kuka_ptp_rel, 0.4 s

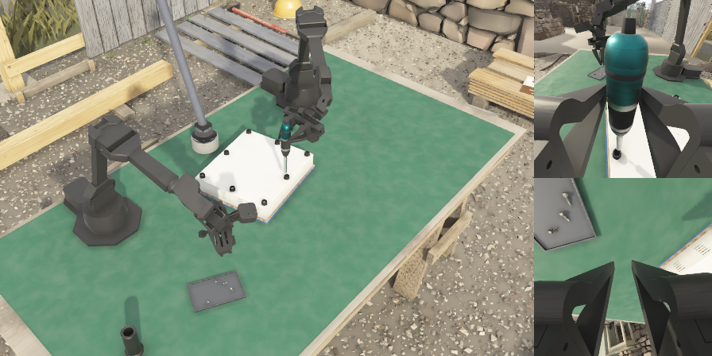R joints 9 17 92 24 70 -53, 480 -324 111, -1 39 -92, -81 54 24, 20. L joints 39 16 99 94 49 68, 381 13 227, 1 -97 -23, -100 -1 0, 31. Camera 1256 -977 1271, -51 53 -67, 73 69 -1

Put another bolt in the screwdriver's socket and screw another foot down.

R: PTP_REL {A1 0.89, A2 7.12, A3 -5.57, A4 -17.58, A5 -0.57, A6 -13.26}
L: GRIP(26.7)
